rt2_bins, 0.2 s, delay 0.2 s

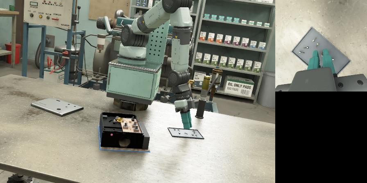R 268 320 44, 13 35 -93, 94 -35 0, 12. Camera 1536 284 501, -95 -16 -26, -20 97 14

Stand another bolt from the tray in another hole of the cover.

0 128 127 125 149 120 129 222
